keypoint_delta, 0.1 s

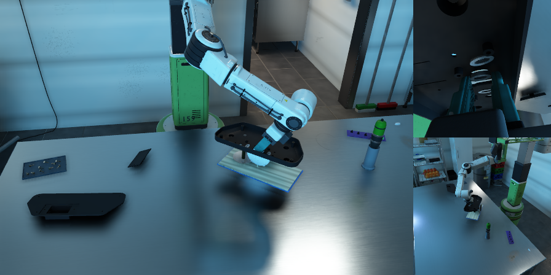R 187 714 1034, -43 86 28, -55 0 -84, 24. Base. Camera 844, 0 55 84, 100 0 0

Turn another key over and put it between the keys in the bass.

R500502500498500496503500504
